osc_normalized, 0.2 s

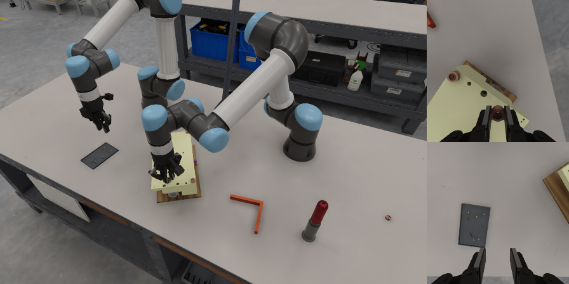R 490 -332 202, 1 0 -100, 0 100 0, 34. L 560 41 154, 0 1 -100, 95 -31 -1, 18. Camera 1020 484 911, -63 -35 -69, -46 89 -2

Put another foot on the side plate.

[0.000, 0.000, 0.000, 0.000, 0.000, 0.000, 0.20, 0.113, -0.201, -0.053, 0.000, -0.006, -0.036, 0.72]
